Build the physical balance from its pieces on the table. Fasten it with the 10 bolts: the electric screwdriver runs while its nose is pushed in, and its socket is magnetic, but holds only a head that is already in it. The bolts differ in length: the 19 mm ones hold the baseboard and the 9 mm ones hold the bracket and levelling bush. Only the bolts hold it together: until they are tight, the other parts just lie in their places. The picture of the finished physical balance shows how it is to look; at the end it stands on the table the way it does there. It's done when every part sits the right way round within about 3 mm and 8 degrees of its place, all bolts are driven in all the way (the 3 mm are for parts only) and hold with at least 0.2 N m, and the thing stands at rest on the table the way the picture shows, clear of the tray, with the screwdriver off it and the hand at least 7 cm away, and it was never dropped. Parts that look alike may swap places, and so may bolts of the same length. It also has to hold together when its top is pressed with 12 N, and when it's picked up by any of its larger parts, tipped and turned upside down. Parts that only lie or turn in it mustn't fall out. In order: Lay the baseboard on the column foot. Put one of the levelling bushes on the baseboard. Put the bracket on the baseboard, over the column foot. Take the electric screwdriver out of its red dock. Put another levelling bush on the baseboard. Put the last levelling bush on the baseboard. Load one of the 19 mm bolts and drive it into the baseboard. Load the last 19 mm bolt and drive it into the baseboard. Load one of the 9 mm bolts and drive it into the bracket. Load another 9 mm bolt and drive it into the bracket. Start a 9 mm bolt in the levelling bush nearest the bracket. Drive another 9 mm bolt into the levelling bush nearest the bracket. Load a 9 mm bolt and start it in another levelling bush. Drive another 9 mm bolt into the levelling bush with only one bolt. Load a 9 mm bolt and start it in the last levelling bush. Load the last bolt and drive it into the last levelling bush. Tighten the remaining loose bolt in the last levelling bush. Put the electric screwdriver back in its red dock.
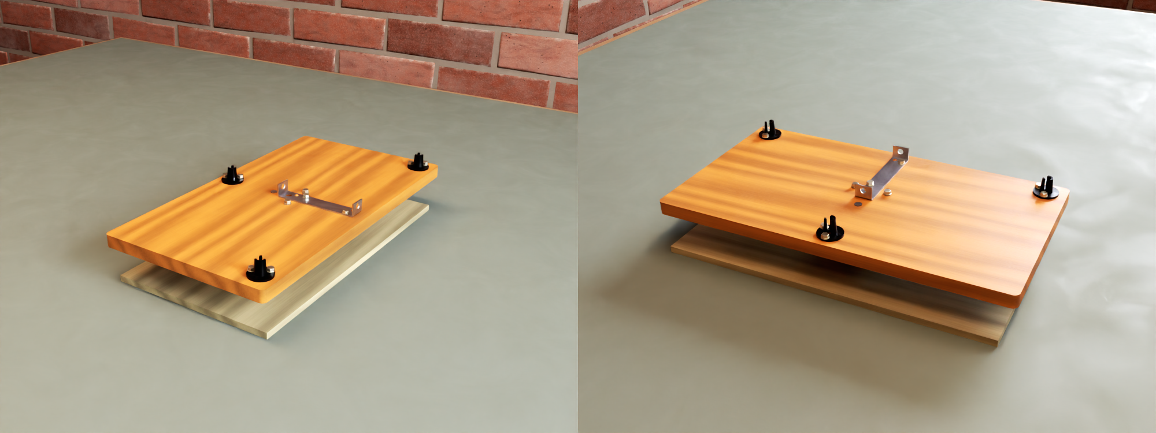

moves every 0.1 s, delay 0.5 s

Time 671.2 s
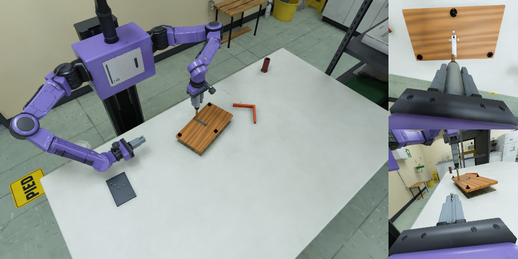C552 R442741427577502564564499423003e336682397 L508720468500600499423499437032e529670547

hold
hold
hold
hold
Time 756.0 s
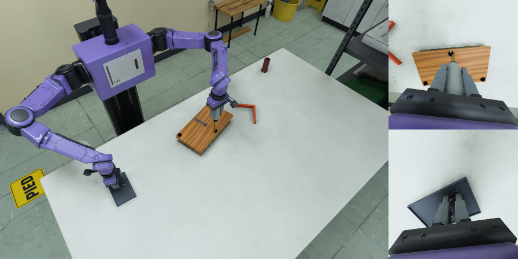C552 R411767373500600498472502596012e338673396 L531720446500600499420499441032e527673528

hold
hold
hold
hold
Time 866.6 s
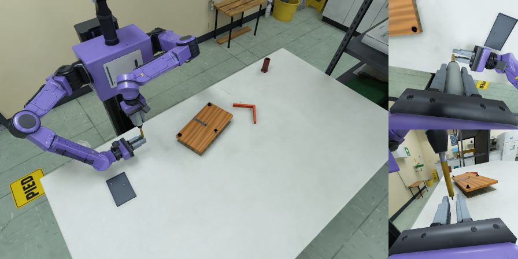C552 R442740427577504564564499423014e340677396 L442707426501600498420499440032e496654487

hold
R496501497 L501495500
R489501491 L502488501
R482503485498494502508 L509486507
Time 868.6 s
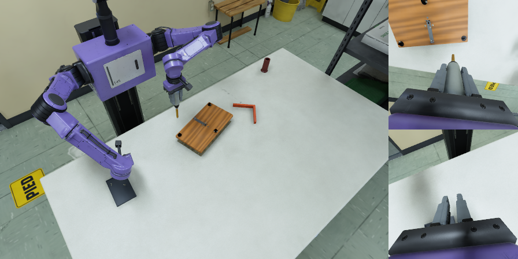C552 R414748399468575558587499549019e372656398 L485708461500600497420499440032e525660529

R498506478493453472500 L546508539
R497512480496459476500e441531502 L545508537
R495519480498470482500 L543508534
R494526483500483490500 L534509527
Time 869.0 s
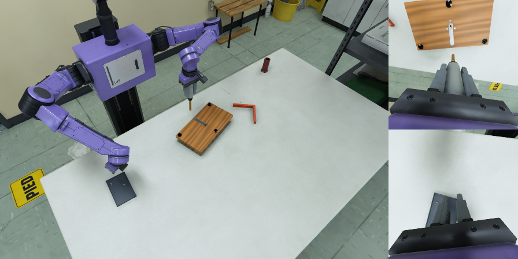C552 R410750386467593518546499589019e364650399 L502710475500600497420499440032e527666550

R497526489 L522513516
R499520496 L511514507
L504509502
hold
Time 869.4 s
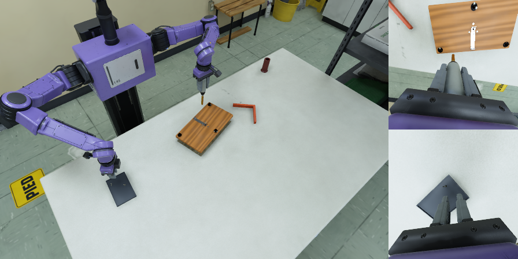C552 R410753378494600499492501600019e342656399 L518714489500600498420499440032e524673568

L499499500
hold
hold
R500500500500499500500
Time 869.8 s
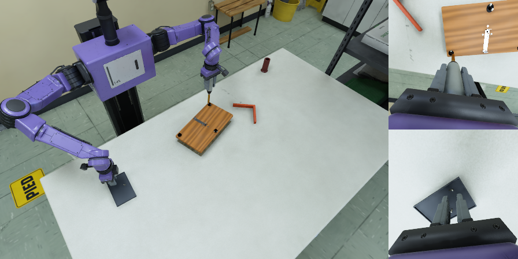C552 R409762374500600499482501598019e338663398 L526719495500600498420499440032e521676576

hold
hold
hold
hold
hold
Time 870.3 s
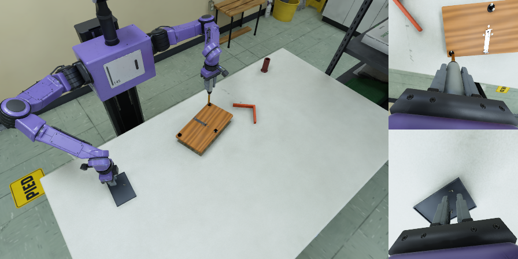C552 R409762374500600499482501598019e338663398 L525719495500600498420499440032e521676576

hold
hold
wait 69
R499504499500501500500 L499500500
R497509498 L499502500
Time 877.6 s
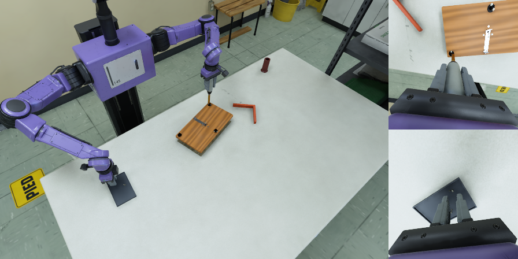C552 R409762374500600499481501598019e338663398 L525719495500600498420499440032e521676576

R497513498500501500500 L499503501
R498512500 L499504501
R499509500 L499503501
R499506500 L500502500
R499504500 L500501500
hold
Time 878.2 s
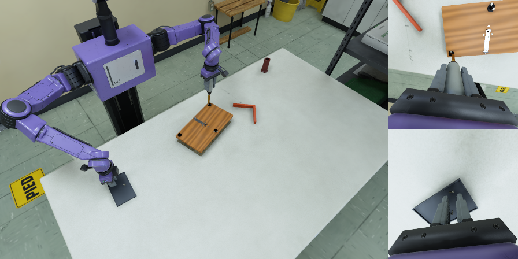C552 R408764374500600499482501598019e338664398 L525719495500600498420499440032e521677576

hold
R500500500
hold
hold
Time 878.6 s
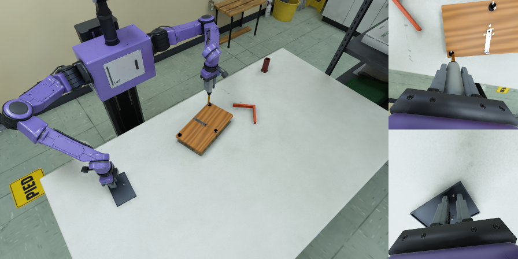C552 R408767374500600499483501598019e339665397 L525720495500600498420499440032e521677576

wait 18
R500500500500500500497
hold
R500500500500500500497 L499500501
L499501500
R500500500500500500497 L500502500
L500502500
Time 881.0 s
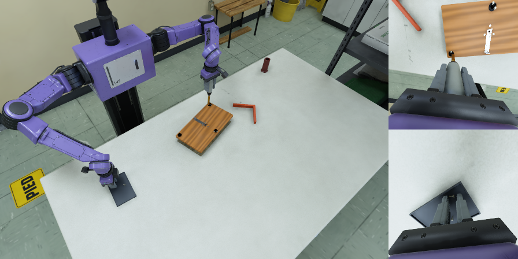C552 R408767374500600499483501598016e339665397 L525721495500600498420499440032e521677576

L500502500
R500500500500500500496
R500500501500500500509
hold
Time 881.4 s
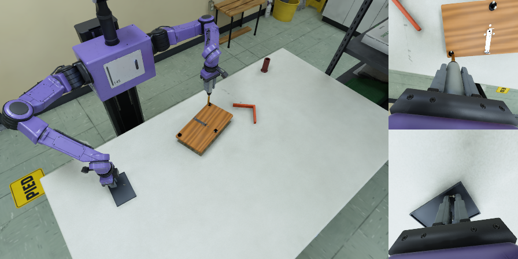C552 R408767374500600499483501598012e340665397 L525721495500600498420499440032e521677576

hold
R500500500
hold
hold
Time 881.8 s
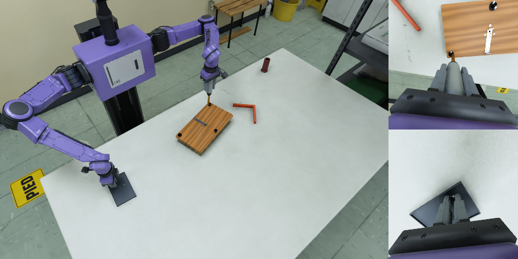C552 R408767374500600499483501598012e340665397 L525722495500600498420499440032e521677576

hold
hold
hold
hold
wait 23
